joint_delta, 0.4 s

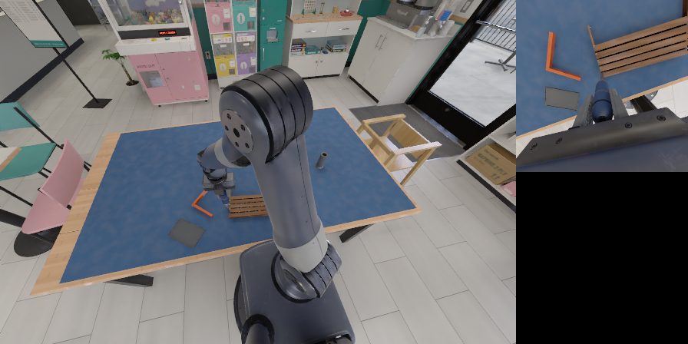R joints -32 31 104 0 44 39, 383 205 216, 0 0 -100, -11 -99 0, 30. Torso joints 578. Base. Camera 14 140 835, 59 -12 -80, -20 -98 0

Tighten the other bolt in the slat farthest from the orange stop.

R500505498502498499470 B500500500
